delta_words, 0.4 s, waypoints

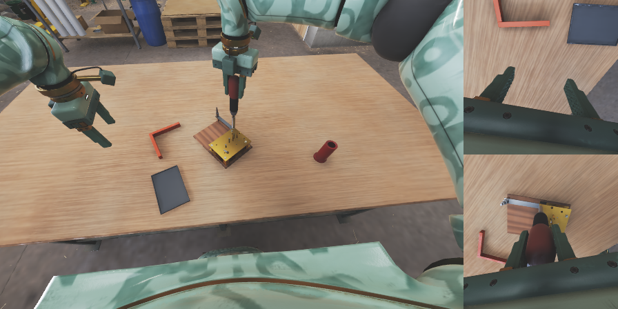R 8 301 425, -1 100 0, 91 1 -42, 35. L -350 330 289, 0 100 0, 29 -1 -96, 80. Base. Camera 513, 0 84 54, 100 0 0

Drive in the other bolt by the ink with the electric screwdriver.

R down 7 tipaway 0 close 10 L right 1 B500500500
